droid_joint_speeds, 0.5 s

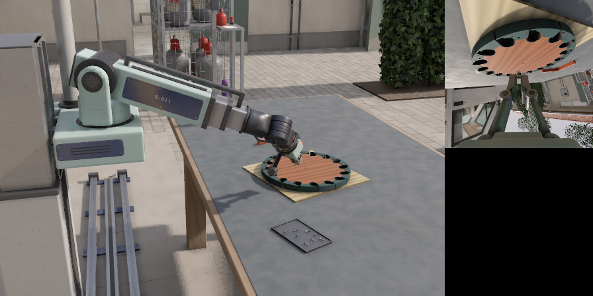R joints 15 72 30 30 51 -59 105, 639 2 111, 49 56 -67, -66 74 14, 6. Torso joints 695. Base. Camera 83 -1375 728, 21 91 -37, 97 -22 -1

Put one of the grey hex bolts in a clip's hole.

[-0.28, -0.47, -0.028, -0.028, 1.31, 0.17, -1.29, 1.00, 0.000, 0.000, 0.000, 0.000]
